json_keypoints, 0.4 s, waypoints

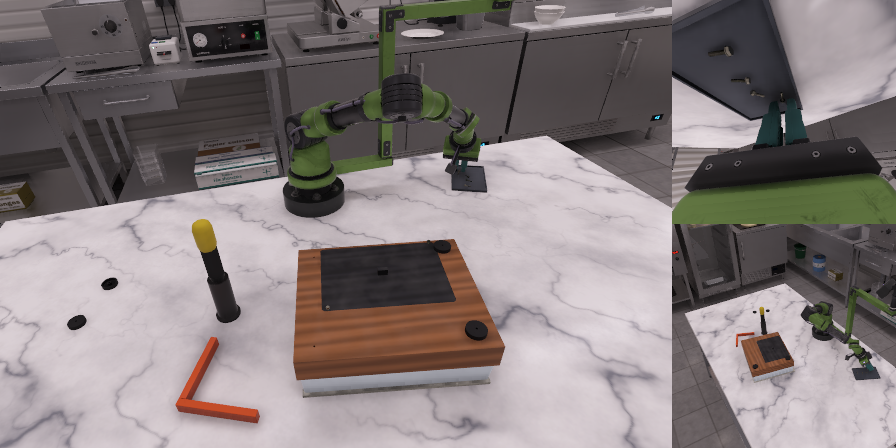R -19 450 24, -47 31 -83, -55 -83 0, 11. Camera 941 -127 592, -80 16 -58, 23 97 -5
{"arm": {"points": [36.6, 413.6, 123.9, -10.7, 463.2, 24.2, -27.8, 437.3, 24.2]}}

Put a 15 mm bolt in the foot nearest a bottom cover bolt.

{"arm": {"points": [14.7, 427.7, 143.4, -11.2, 466.0, 31.2, -31.0, 435.9, 31.3]}}
